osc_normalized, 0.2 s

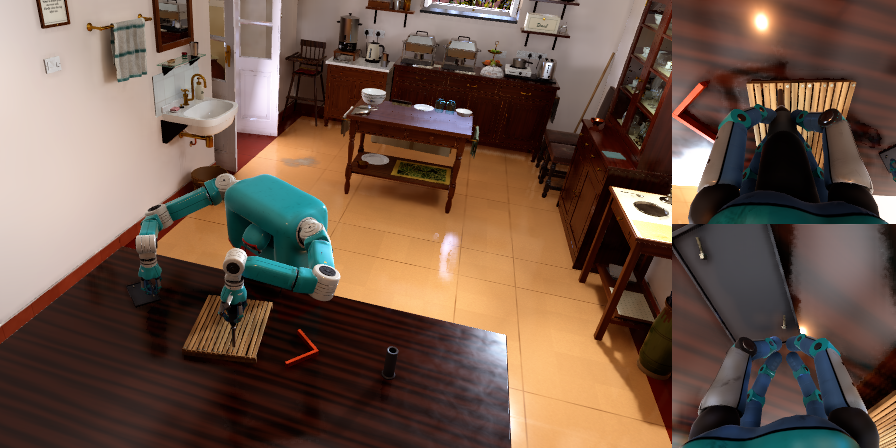R 518 -139 808, 0 1 -100, -23 97 1, 12, tips 0 -13 123, 13 0 123, 0 13 123, -12 0 123. L 477 328 951, 5 -2 -100, 99 -11 5, 22, tips 0 19 122, 20 0 122, 0 -17 122, -15 0 122. Base. Camera 1261 1415 2069, -66 -57 -49, -69 72 8

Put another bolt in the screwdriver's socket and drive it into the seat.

[0.000, 0.000, 0.000, 0.000, 0.000, 0.000, 0.80, 0.000, 0.000, 0.000, 0.000, 0.000, 0.000, 0.000, 0.000, 0.000, 0.000, 0.000, 0.000, 0.000, 0.000, 0.000, 0.000, 0.000, 0.000, 0.89, 0.000, 0.000, 0.000, 0.000, 0.000, 0.000, 0.000, 0.000, 0.000, 0.000, 0.000, 0.000, 0.000, 0.000, 0.000]
